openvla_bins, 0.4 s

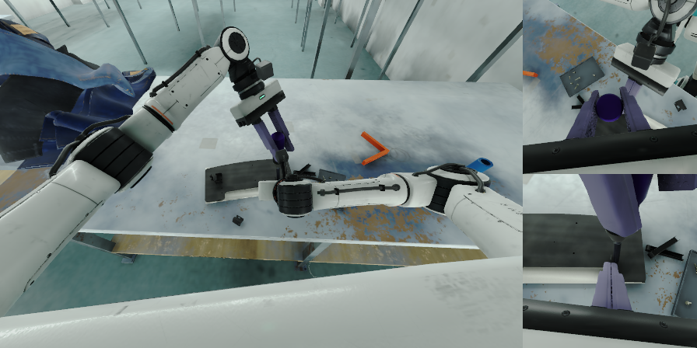R 51 36 588, -5 -3 100, 100 -2 4, 0. L 61 -59 473, 48 76 44, -68 64 -37, 37. Base. Head -6 54. Camera 529, 0 -59 -81

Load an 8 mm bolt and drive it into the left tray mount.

128 128 128 128 128 128 0 128 128 128 129 129 128 53 128 128 128 128 128
